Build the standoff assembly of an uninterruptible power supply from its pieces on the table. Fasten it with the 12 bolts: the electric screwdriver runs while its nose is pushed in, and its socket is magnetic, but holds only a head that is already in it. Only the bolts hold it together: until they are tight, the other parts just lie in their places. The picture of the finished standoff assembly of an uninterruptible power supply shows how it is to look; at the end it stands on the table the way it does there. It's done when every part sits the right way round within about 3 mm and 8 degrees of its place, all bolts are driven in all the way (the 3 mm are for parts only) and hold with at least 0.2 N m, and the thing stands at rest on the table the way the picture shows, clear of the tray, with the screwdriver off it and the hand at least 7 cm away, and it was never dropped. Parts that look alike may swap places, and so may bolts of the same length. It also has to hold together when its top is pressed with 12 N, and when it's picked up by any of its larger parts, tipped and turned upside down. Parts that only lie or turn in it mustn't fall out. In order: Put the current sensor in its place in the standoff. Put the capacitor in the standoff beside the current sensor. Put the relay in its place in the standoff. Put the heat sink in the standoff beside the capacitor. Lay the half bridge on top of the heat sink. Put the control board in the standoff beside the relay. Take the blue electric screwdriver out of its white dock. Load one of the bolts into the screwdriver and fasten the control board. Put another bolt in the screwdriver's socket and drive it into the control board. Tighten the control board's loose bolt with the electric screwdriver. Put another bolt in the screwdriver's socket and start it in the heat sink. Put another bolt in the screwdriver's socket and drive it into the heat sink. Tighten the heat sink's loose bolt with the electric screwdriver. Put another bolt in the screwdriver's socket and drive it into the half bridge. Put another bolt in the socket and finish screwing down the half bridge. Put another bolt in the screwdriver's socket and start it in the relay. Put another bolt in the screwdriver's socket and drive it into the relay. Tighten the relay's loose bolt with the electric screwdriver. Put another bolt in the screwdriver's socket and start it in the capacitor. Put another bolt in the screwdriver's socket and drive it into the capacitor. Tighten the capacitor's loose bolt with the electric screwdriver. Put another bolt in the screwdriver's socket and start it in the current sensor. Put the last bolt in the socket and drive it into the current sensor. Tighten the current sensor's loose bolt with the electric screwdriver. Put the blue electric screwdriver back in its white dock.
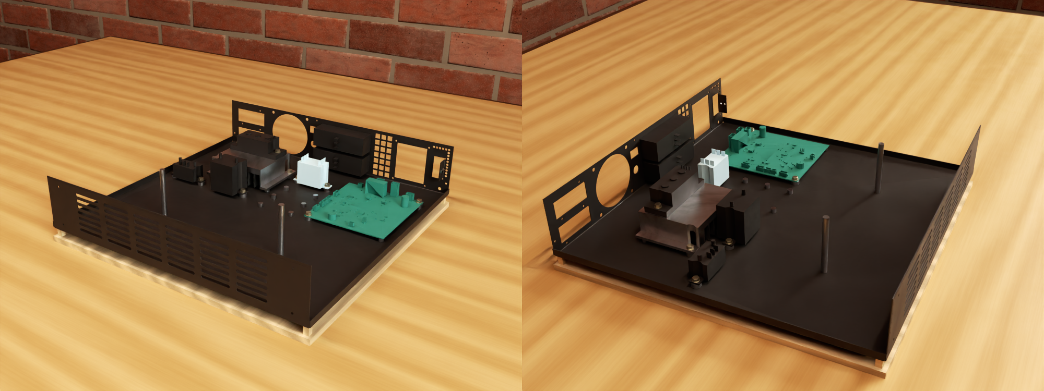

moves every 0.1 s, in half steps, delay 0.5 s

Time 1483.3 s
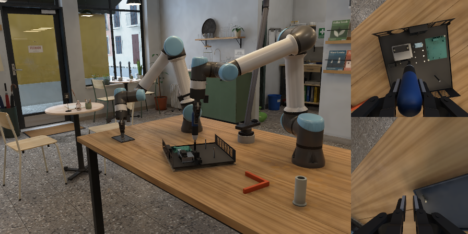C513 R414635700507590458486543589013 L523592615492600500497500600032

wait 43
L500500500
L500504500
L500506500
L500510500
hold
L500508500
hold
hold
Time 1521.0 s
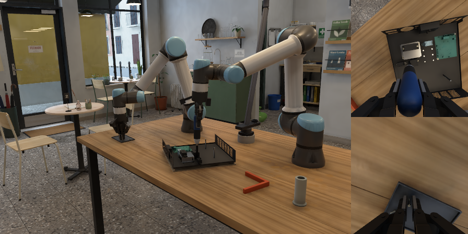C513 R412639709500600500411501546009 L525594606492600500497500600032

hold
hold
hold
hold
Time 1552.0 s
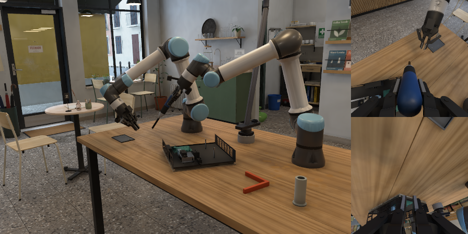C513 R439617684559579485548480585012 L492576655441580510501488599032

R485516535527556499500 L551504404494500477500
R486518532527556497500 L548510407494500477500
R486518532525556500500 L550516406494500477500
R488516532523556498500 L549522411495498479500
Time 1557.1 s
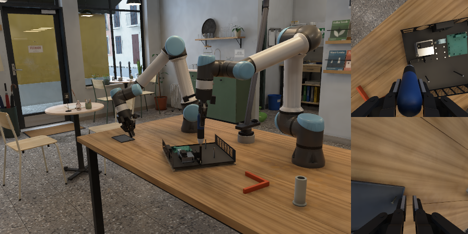C513 R428635709533591474572458445012 L528589590492600500497500600032

hold
hold
hold
hold
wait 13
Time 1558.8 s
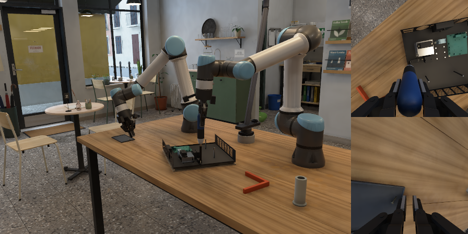C513 R428635709533591474572458445012 L528589590492600500497500600032

hold
hold
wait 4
L501498502
L500500506
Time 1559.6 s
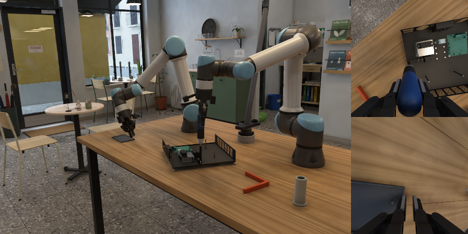C513 R428635709533591474572458445012 L528589590492600500497500600032

L501502508
L500504506
hold
L500502500
L500502500
L500504500
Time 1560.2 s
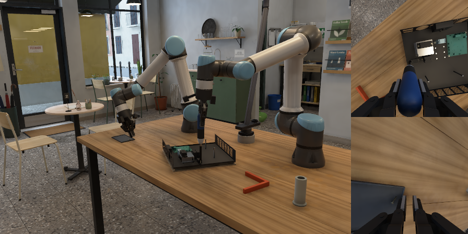C513 R428635709533591474572458445012 L528589590492600500497500600032

L500504500
hold
L500502500
L501504502
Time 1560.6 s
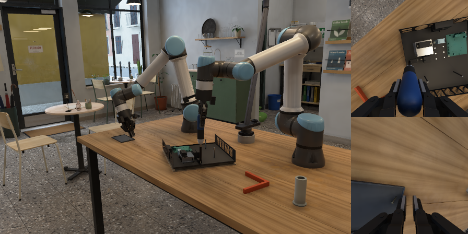C513 R428635709533591474572458445012 L528590591492600500497500600032

hold
L500498500
hold
hold
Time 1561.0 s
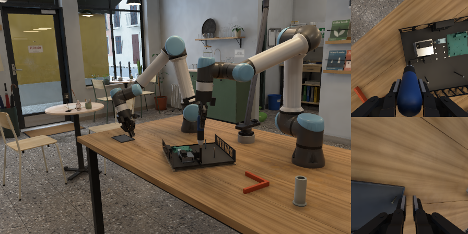C513 R428635709533591474572458445012 L528591591492600500497500600032

hold
hold
hold
hold
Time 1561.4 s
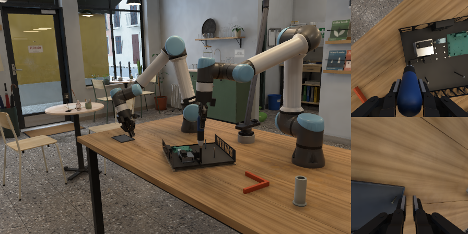C513 R428635709533591474572458445012 L528592591492600500497500600032

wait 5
L502500499
L504500499
L503500501499500498500
L499500503
L496498501
L497498497
hold
L503498497
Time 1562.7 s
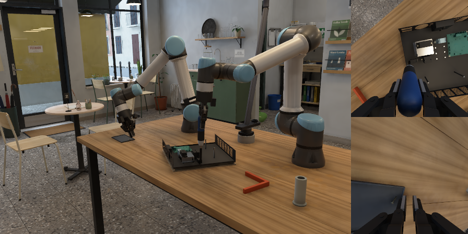C513 R428635709533591474572458445012 L529592591491600500497500600032

L504498501
L503498503
L499500503
hold
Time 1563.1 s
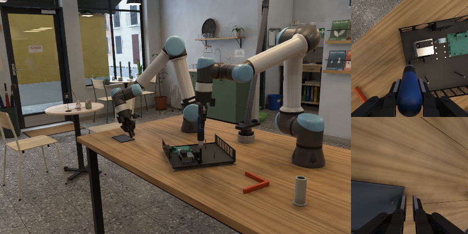C513 R428635709533591474572458445012 L528592591492600500497500600032

hold
hold
hold
hold
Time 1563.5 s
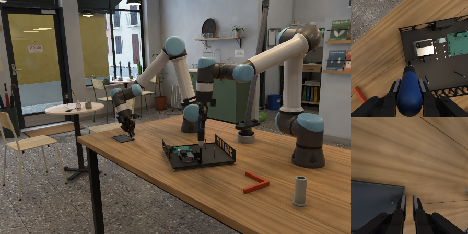C513 R428635709533591474572458445012 L529592591492600499497500600032

hold
hold
hold
hold
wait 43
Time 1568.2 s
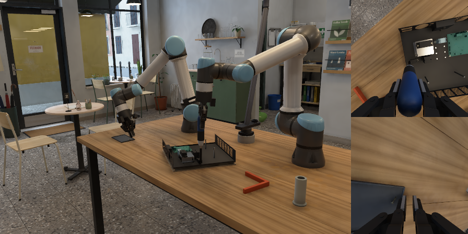C513 R428635709533591474572458445012 L528592591492600499497500600032

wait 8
L500500500
L500502500
L500506500
L500508500
L500508500
L500508500
hold
hold
hold
L502508499
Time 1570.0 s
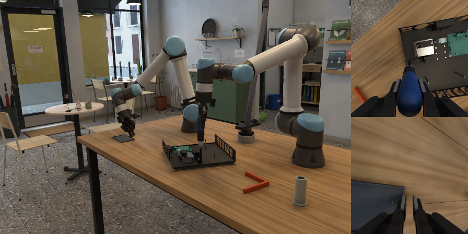C513 R428635709533591474572458445012 L528593591492600499497500600032

hold
hold
hold
L500508500
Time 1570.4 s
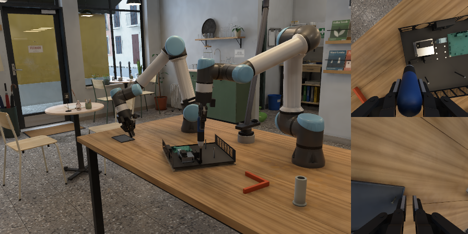C513 R428635709533591474572458445012 L528593591492600500497500600032

hold
hold
hold
hold
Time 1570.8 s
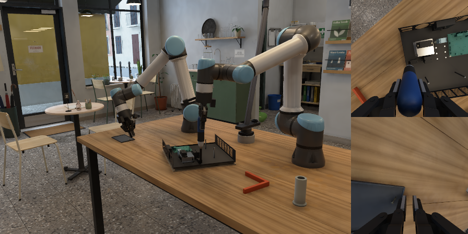C513 R428635709533591474572458445012 L528593591492600500497500600032

hold
hold
hold
L500500500
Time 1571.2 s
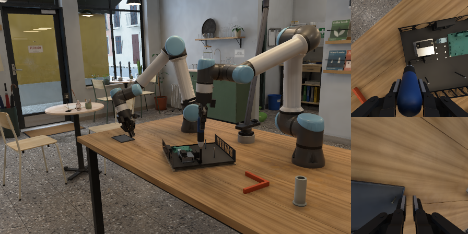C513 R428635709533591474572458445012 L528593591492600500497500600032

L502496499
hold
hold
L500500500
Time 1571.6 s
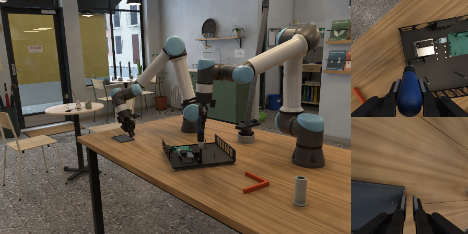C513 R428635709533591474572458445012 L528593591492600500497500600032

hold
hold
hold
hold
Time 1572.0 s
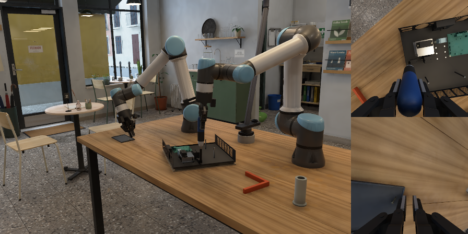C513 R428635709533591474572458445012 L529593591492600500497500600032

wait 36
L500498500
L500494500
L501486497
L501476496
L501466496
L499460498
L494458506501500504500
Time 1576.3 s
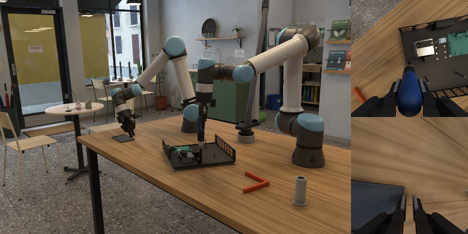C513 R428635709533591474572458445012 L528593591492600500497500600032

L486464522503500508500
L476472540501500510500
L466482561501500515500
L459488576505500520500
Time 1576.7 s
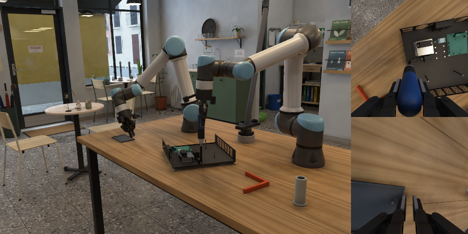C513 R428635709533591474572458445012 L529589591492600500497500600032

L454492586506500523500
L451494591506500523500
L450494592504500524500
L451494589504500524500
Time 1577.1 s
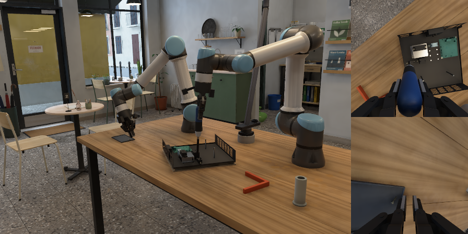C513 R428635709533591474572458445012 L526581595488599501497499600032

L452496593506500523500
L451496591506502523500
L450494592505502526500
L451494591507500525500
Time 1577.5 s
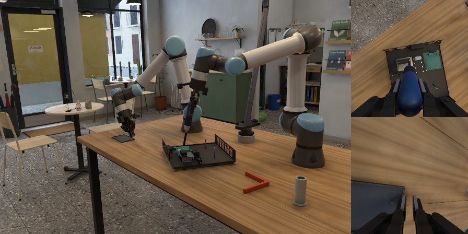C513 R428635709533591474572458445012 L516579614473596503497496600032

L449494596506500523500
L450494592504500524500
L452498587506500523500
L455502577505500521500
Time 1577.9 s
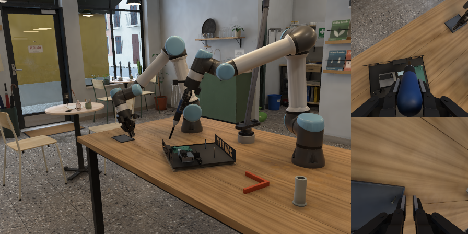C513 R428635709533591474572458445012 L504579634457590506499492600032

L457506564504502518500
L462512549503502514500
L470514530503500509500
L479512514502500506500
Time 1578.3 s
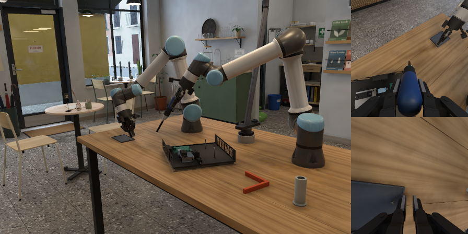C513 R428635709533591474572458445012 L493578654443581509500489599032

L487510505
L494506502
hold
hold
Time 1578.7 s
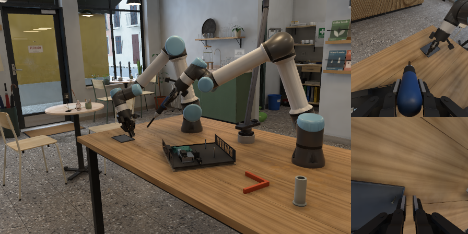C513 R428635709533591474572458445012 L484579669433574511502487599032

hold
L500498500501500502500
hold
hold
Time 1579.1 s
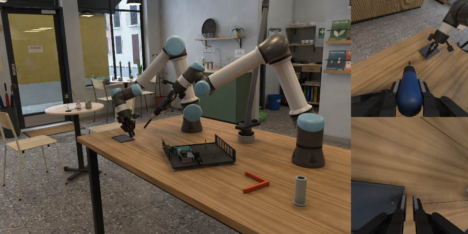C513 R428635709533591474572458445012 L481582671432572512502486599032

hold
hold
hold
hold
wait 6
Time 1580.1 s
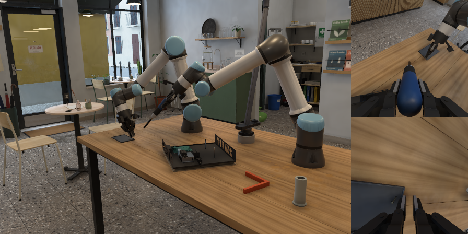C513 R428635709533591474572458445012 L481582671431572512502486599032

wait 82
R499504498500508500500
R497508497500518500500
R497510499500516500500
R502510499
R502508499
R500504500
R497504503
R494506506
R493504509
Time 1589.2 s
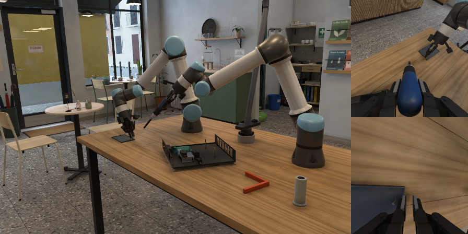C513 R427637709531591471567458439012 L481582671431572512502486599032

R491502510
R490502508
R490502508
R491502510
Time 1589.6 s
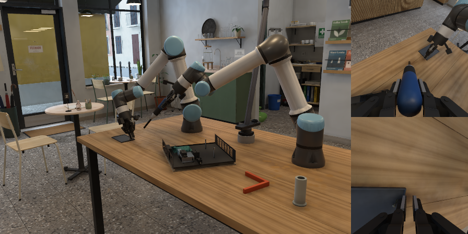C513 R427638709531591471567458439012 L481582671431572512502486599032

R491502510
hold
hold
R502498499
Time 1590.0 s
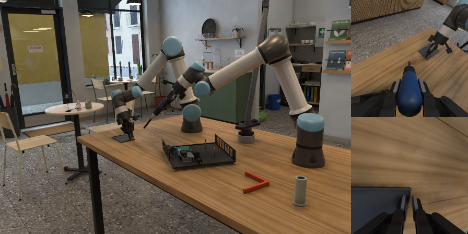C513 R425638711531591471567458439012 L481582671431572512502486599032

R502492499
R502488499505504502500
R500488500510510505500
R497492503519520510500
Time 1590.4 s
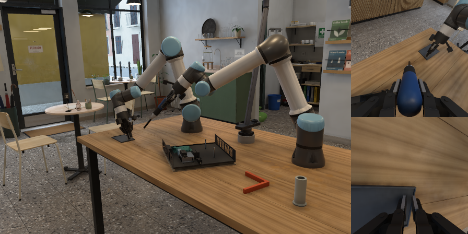C513 R424639712531591471567458439011 L481582671431572512502486599032

R496502506529532515500
R496506508535540522500
R496506508534540524500
R496504508528536524500
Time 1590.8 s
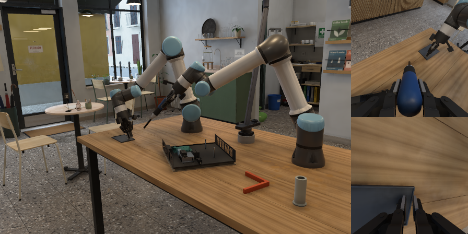C513 R424637712530591472566459437012 L481582671431572512502486599032

R498502505519528519500
R499502503512516511500
hold
R500500500501500502500
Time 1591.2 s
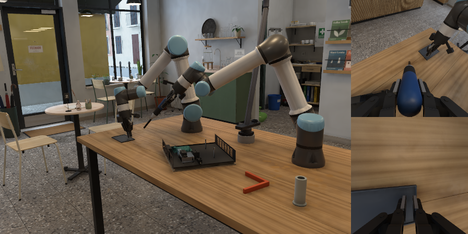C513 R423637714515598486553480418012 L481582671431572512502486599032

hold
hold
hold
hold
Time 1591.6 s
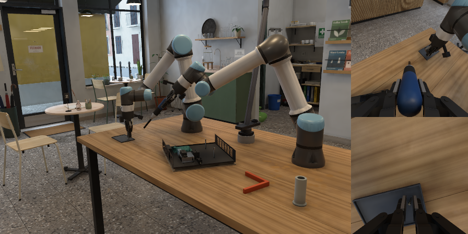C513 R422637715500600499536499407012 L481582671431572512502486599032

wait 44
R500500500500498500500
R500500500500494500500
R500500500500486500500
R500500500498474501500
R499500498496460501500
R497500499497448503500
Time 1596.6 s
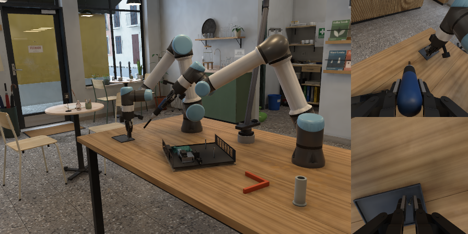C513 R422637715500600499536500407012 L481582671431572512502486599032

R497500499497438503500
R499498496495434504500
R499498496495434504500
R499500498496432506500
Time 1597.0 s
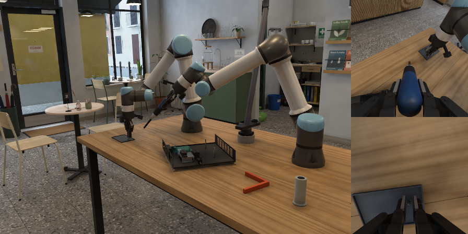C513 R422638715499600498550499414012 L481582671431572512502486599032

R499500498496432506500
R499500496498432507500
R499498496498430507500
R499498498496432508500
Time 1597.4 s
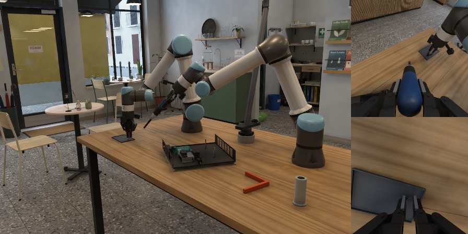C513 R422637714498600495584499446012 L481582671431572512502486599032

R497500499496434508500
R499500498497432510500
R499500496497430510500
R499498496498432511500
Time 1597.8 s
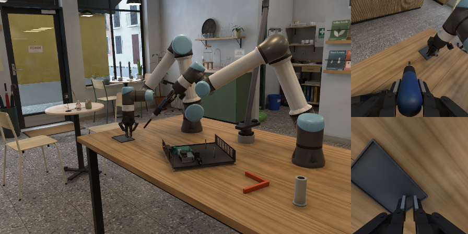C513 R422637713497600491600503496012 L481582671431572512502486599032

R499500498498434511500
R499500498498432511500
R499500498498432511500
R499500498498434513500
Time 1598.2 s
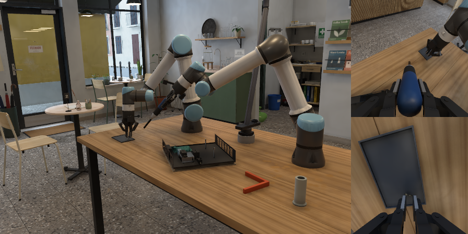C513 R422637713496599487588510547012 L481582671431572512502486599032

R499500496498434513500
R499498496499434515500
R499498498499432515500
R499500498499434515500
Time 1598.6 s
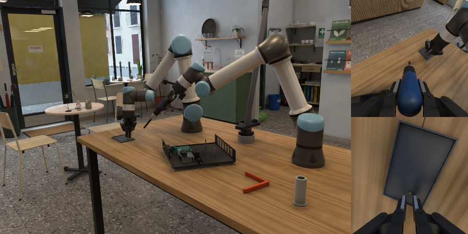C513 R421637712495598483552517584012 L481582671431572512502486599032

R499500498499436515500
R499498498500434517500
R499498496500434519500
R499500496500436519500
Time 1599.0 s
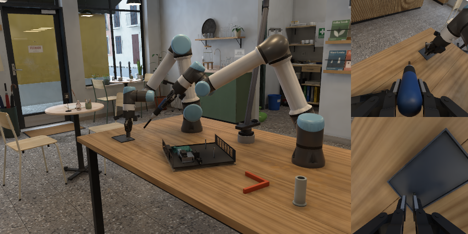C513 R421637712494598479501521598012 L481582671431572512502486599032

R497500499500434519500
R499500498500434519500
R499500496500436519500
R499500496501436521500
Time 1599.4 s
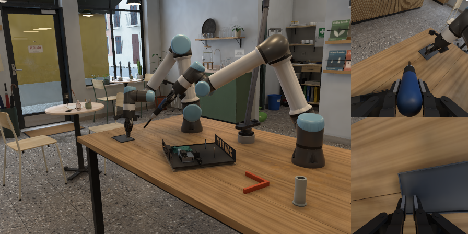C513 R421637711493597476451518585012 L481582671431572512502486599032

R499498498502434523500
R499498498502434523500
R497498497502436523500
R497500499502436523500
